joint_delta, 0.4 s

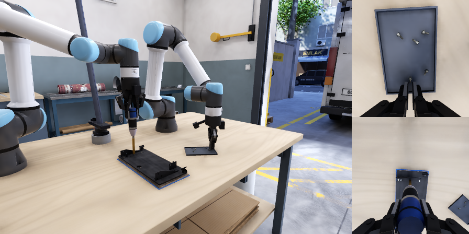R joints 44 3 108 110 89 42, 317 19 209, -1 1 -100, -4 100 1, 35. L joints -8 11 130 141 90 40, 500 343 34, 0 0 -100, -74 67 0, 7. Camera 1067 -408 379, -72 66 -22, 67 74 0

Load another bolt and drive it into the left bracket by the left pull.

R500502504506500500490 L500500500500500500502
